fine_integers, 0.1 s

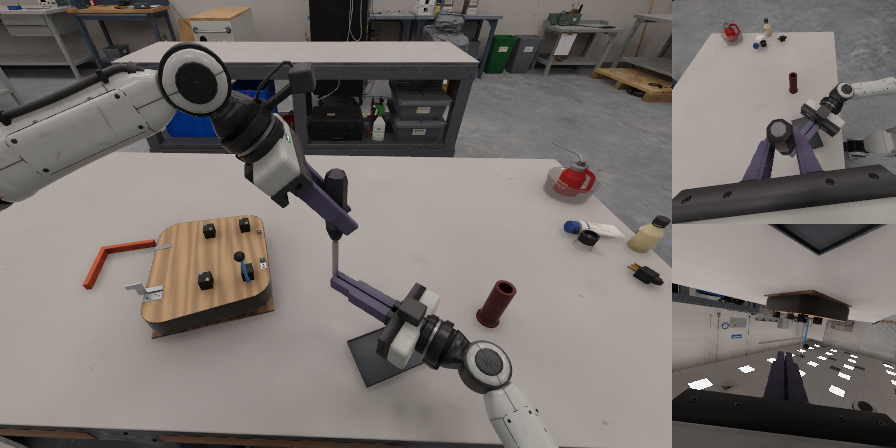R 498 7 157, 58 82 -1, -82 58 0, 3. L 506 1 304, 16 -58 -80, -97 -25 0, 31. Base. Camera 155 3 595, 76 2 -66, 3 -100 0
49783,733,15671,-7508,14430,7409,254,50634,133,30407,21076,-16265,7072,3066,0,0,0

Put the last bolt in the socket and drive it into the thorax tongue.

49756,785,15757,-7516,14391,7406,532,50713,187,30409,21198,-16133,7099,2114,-1,-4,-3
